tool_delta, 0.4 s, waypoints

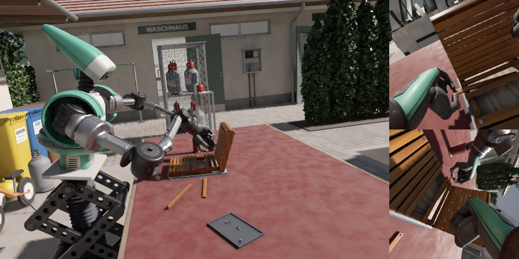R 42 367 1165, 58 78 -21, 20 11 97, 0, tips 21 44 80, 18 46 124, 6 43 74, -10 40 66, -22 38 60. L 32 444 1348, 8 95 -29, -99 6 -8, 3, tips 18 -34 106, 19 -57 108, 7 -45 63, -10 -43 56, -22 -42 51. Base. Camera 481, -2 22 97, 100 9 0

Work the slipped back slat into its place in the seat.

R500500500500500500500t499500501i499501500m500500500r500500500l500500500 L499499501500500500498t500496497i501505498m500501501r500500500l501501500 B500500500
